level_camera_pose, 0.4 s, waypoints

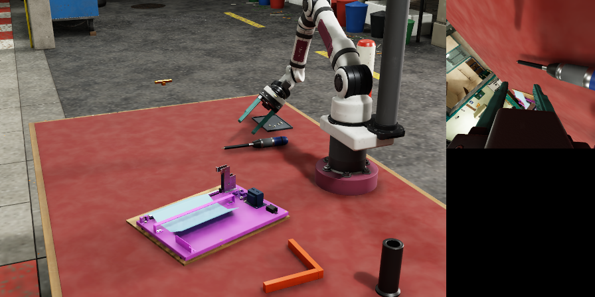R 70 614 1666, -65 52 -55, 74 60 -31, 44. Camera 1456, -1 38 92, 100 2 0
R518654666435552445574560469044

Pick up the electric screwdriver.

R524656667423548458561535429046
